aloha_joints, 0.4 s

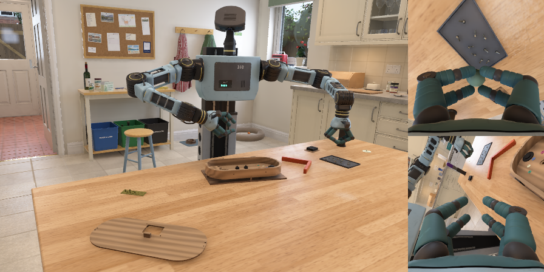R joints 55 70 -77 111 146 -51 56, 382 -99 924, -11 93 -36, 55 -24 -80, 23, tips 19 -21 129, 19 19 129, -19 19 129, -19 -19 129. L joints 56 77 -68 98 81 -79 90, 440 422 834, 0 0 -100, -34 -94 0, 4, tips 19 12 109, 19 -8 109, -19 -10 109, -19 11 109. Torso joints 667. Base. Camera 1655 -577 1228, -93 26 -25, 27 96 2
[0.976, 1.344, -1.194, 1.706, 1.410, -1.384, 1.575, 0.04, 0.019, 0.012, 0.109, 0.019, -0.008, 0.109, -0.019, -0.010, 0.109, -0.019, 0.011, 0.109, 0.952, 1.214, -1.351, 1.945, 2.541, -0.897, 0.984, 0.21, 0.019, -0.021, 0.129, 0.019, 0.019, 0.129, -0.019, 0.019, 0.129, -0.019, -0.019, 0.129, 0.667, 0.000, 0.000, 0.000]

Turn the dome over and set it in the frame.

[0.992, 1.317, -1.184, 1.881, 1.388, -1.444, 1.861, 0.00, 0.019, 0.009, 0.107, 0.019, -0.004, 0.106, -0.019, -0.006, 0.106, -0.019, 0.007, 0.107, 0.592, 0.983, -1.198, 1.872, 2.716, -0.730, 1.110, 0.32, 0.019, -0.026, 0.131, 0.019, 0.027, 0.131, -0.019, 0.027, 0.131, -0.019, -0.026, 0.131, 0.667, 0.000, 0.000, 0.000]
